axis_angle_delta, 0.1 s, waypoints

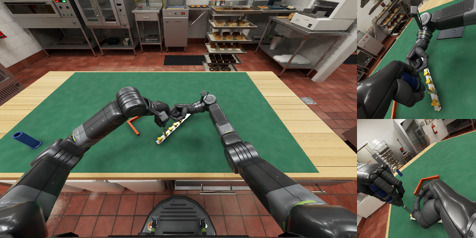R 501 37 119, -73 61 -31, 64 77 0, 0, tips 18 42 106, 20 51 107, 6 45 63, -10 43 56, -22 41 51. L 459 72 159, 1 -2 -100, -86 50 -2, 25, tips 15 -25 124, 24 -65 125, 7 -66 125, -10 -43 56, -22 -42 50. Base. Head 0 46. Camera 106 1 590, 65 0 -76, 0 -100 0

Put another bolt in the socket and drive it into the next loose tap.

right position: 0.0 0.0 0.0; thumb: 0.2 1.6 -1.2; index: 0.3 -1.4 -1.1; middle: 0.0 0.0 0.0; ring: 0.0 0.0 0.0; little: 0.1 0.0 0.1
left position: 0.0 0.0 -0.8; gripper: 1.1; thumb: 0.3 -3.4 -1.3; index: -0.3 1.7 -0.6; middle: -0.1 1.6 -0.7; ring: 0.0 0.0 0.0; little: 0.1 0.1 0.1
base: 0.0 0.1 0.0
head: 0.3 0.5
